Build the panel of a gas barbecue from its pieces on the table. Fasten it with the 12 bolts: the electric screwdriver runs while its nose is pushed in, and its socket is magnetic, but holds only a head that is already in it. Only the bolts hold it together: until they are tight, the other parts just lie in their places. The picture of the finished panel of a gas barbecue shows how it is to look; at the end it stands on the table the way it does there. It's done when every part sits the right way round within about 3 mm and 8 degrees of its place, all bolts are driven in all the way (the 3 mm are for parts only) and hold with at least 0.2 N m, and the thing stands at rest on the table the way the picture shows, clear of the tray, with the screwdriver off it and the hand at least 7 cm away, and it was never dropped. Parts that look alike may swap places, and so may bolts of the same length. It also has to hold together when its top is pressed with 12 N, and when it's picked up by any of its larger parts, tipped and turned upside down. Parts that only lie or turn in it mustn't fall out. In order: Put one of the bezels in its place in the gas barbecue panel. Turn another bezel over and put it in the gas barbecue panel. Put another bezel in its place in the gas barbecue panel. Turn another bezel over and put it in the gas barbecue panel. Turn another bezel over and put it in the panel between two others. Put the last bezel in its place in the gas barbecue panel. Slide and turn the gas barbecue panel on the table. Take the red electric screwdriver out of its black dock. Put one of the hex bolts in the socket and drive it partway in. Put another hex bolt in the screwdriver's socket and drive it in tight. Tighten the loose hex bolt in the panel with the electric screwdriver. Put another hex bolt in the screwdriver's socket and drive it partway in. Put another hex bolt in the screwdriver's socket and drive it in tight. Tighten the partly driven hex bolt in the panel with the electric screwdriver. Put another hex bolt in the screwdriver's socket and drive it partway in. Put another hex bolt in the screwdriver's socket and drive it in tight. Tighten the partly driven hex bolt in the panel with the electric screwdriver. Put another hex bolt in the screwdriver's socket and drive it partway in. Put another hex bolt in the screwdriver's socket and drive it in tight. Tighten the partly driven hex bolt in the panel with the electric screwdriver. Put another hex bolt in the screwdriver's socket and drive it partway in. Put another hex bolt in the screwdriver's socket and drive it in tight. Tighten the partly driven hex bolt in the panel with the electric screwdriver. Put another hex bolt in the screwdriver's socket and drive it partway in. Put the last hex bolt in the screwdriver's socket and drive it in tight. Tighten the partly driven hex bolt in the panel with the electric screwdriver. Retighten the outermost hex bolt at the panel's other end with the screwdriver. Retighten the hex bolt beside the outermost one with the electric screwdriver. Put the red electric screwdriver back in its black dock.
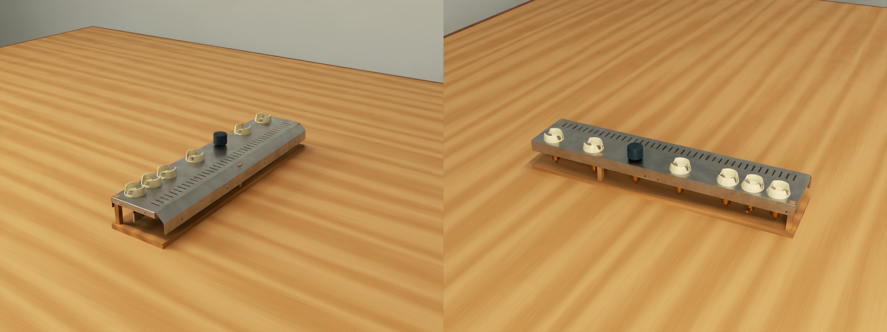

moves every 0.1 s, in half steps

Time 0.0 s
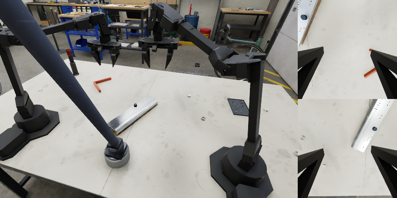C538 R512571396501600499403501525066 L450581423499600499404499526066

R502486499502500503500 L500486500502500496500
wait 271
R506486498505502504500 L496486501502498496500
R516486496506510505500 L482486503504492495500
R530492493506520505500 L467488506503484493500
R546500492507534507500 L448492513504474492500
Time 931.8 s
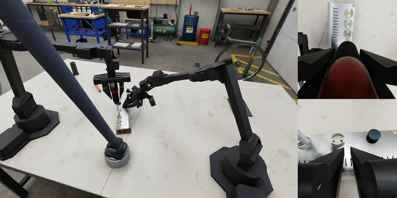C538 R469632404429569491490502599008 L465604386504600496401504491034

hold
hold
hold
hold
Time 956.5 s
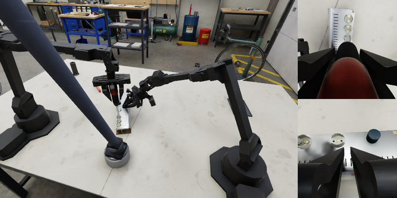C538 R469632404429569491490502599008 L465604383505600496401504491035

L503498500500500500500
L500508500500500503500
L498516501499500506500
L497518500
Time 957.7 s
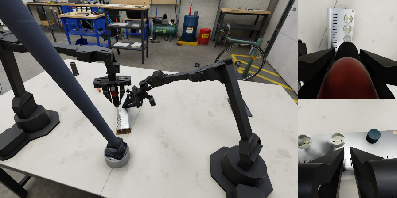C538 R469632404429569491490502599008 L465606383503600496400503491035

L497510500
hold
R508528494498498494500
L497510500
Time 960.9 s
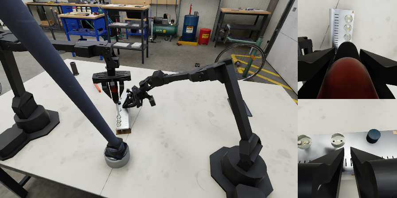C538 R469632404429569491490502599008 L465600383503600496401503490035

hold
hold
hold
hold
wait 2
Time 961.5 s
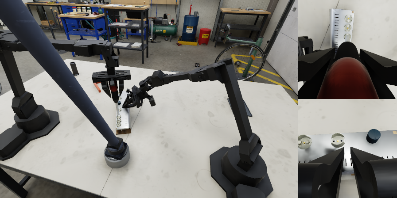C538 R469632404429569491490502599008 L465599383503600496401503490035

hold
hold
hold
hold
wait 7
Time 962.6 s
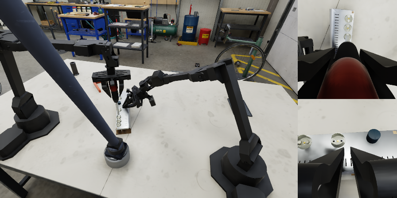C538 R469632404429569491490502599008 L465599383503600496401503490035

hold
hold
hold
hold
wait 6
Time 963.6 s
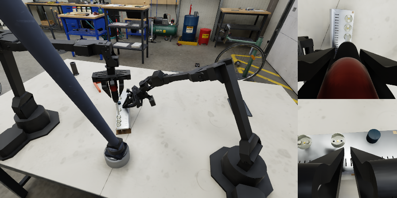C538 R469632404429569491490502599008 L465599383504600496401503490035

hold
hold
hold
hold
hold
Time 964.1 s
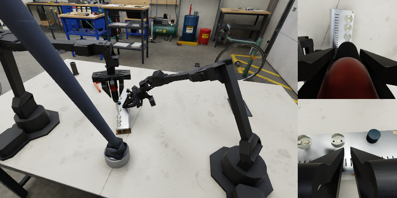C538 R469632404429569491490502599008 L465599383504600496401503490035

hold
hold
hold
hold
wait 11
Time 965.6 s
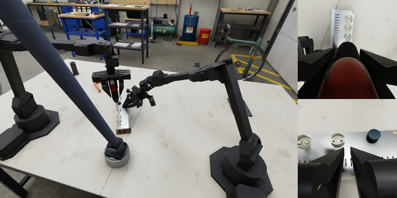C538 R469632404429569491490502599008 L465599383504600496401503490035

hold
hold
hold
hold
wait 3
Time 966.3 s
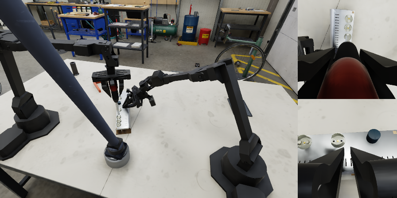C538 R469632404429569491490502599008 L465599383504600496401503490035

hold
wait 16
R505514496499498496500
R498476504504500502500
R491448509506500505500
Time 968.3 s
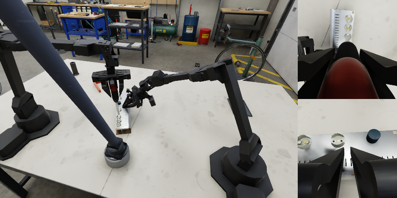C538 R469632404429569491490502599008 L465599383504600496401503490035

R493436510507500507500
R497430510507502507500
R510426510507502507500
R527426510507506503503
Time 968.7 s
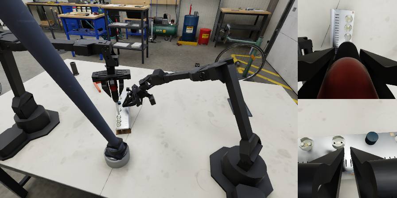C538 R469629405429570491490502599008 L465599383504600496401504490035

R550428511504508499500
R573428512504512495500
R594428514505514494500
R608430513506516491500
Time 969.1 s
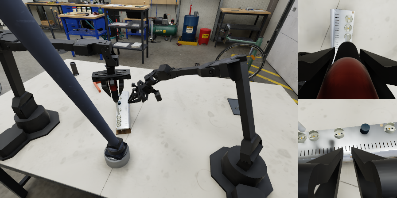C538 R478623405431573495495503600011 L465599383504600496401504490035

R620434512505518489500
R626442511503520488500
R632448509504520485500
R635456509504522485500
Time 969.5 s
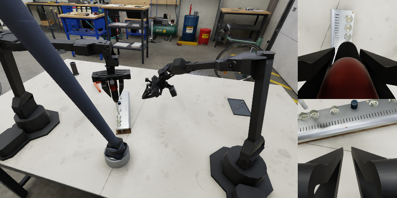C538 R498618407438578501506503600011 L465599383504600496401504490035

R637464510504522485500
R637474510501522484500
R639480511501522484500
R637484512500522483500
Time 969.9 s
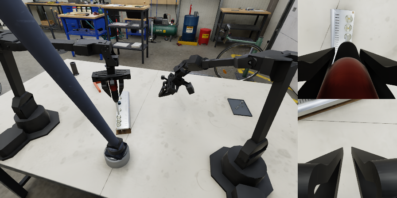C538 R519616408446584507519504598011 L465599383504600496401504490035

R637486512500524483500
R635488514500524483500
R635488514498524484500
R634488512497524482500
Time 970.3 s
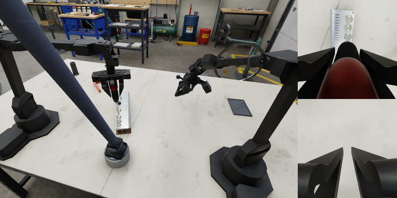C538 R538617410455589511530504595011 L465599383504600496401504490035

R634486512497524482500
R636484511497524482500
R639484508497524482500
R641488507494526482500
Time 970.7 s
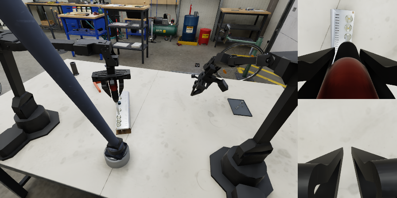C538 R562617412467594512544504590011 L465599383504600496401504490035

R639492511494526482500
R638496517494526482500
R638500524494526482500
R640510523492526481500
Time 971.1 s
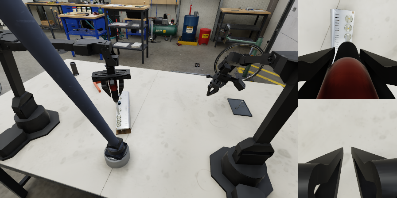C538 R584619413478597511557504582011 L465599383504600496401504490035

R637516520492526481500
R635522516490526483500
R635528516491526484500
R633534517491526484500
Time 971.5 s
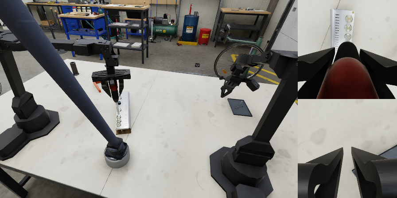C538 R605623414488599506568504573011 L465599383504600496401504490035

R629538518493526483500
R619540518493524483500
R603540517495520486500
R587538514496516488500
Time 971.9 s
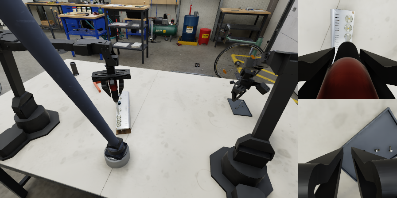C538 R624631415496600501577503563011 L465599383504600496401504490035

R567534514499512491500
R548526512500508493500
R529518513
R518508512
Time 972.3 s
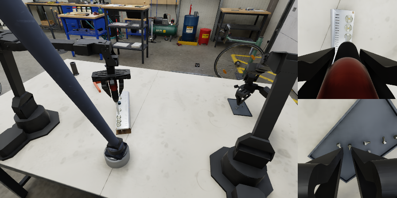C538 R632638415499600498581502559011 L465599383504600496401504490035

R511500512
R510494510505502496500
hold
hold
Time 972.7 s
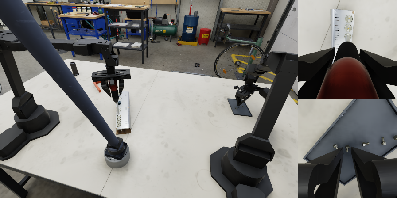C538 R632639416499600498581502559011 L465599383504600496401504490035

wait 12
R505494506503502498500
R502502503502506499500
R500508500500512500500
R499514498500512500500
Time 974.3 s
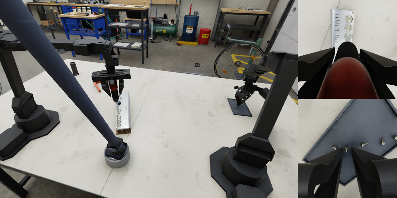C538 R632639416500600499582501557011 L465599383504600496401504490035

R499512498500512500500
R500508500
R501504502
hold
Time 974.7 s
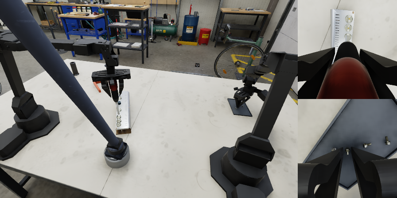C538 R632642415499600498585502552011 L465598383504600496401504490035

hold
hold
hold
hold
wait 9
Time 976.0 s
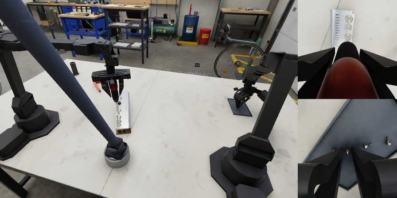C538 R632642415499600498585502552011 L465598383504600496401504490035

hold
R501496502503500500497
hold
hold
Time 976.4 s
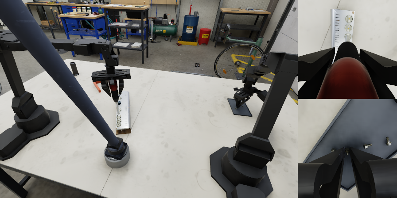C538 R632642415499600498585502552007 L465598383504600496401504490035

R501496502502500499497
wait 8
R502486506503500498500
R503472510508500497500
R505464514
R507460513509496496500
R509460509509494496500
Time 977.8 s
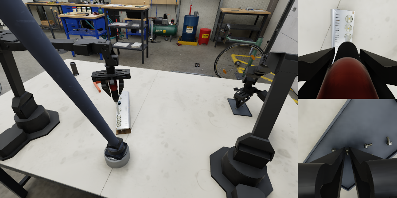C538 R632642415499600498585502553006 L465598383504600496401504490035

R511466505508492497500
R510474500505492496500
R509482499505492496500
R507492500503494498500
